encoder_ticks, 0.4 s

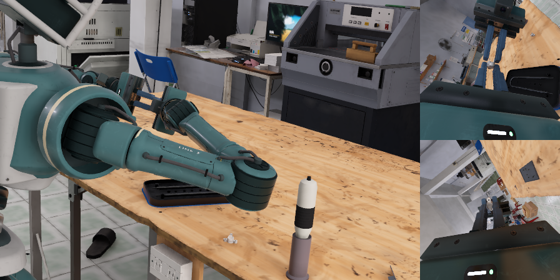R joints 70 52 -71 135 -133 22 -36, 394 19 252, 38 92 -12, -33 1 -94, 14. L joints 88 67 -91 133 106 -7 90, 406 48 248, 37 -92 -14, -33 1 -94, 15. Torso joints 273. Base. Camera -483 -1133 592, 65 71 -28, 75 -66 6
2845,2634,1240,3582,538,2300,1638,14,3055,2808,1014,3562,3256,1970,3067,15,273,0,0,2048

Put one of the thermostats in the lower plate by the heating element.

2839,2616,1244,3574,527,2310,1642,14,3053,2808,1015,3561,3258,1970,3066,0,273,0,0,2048
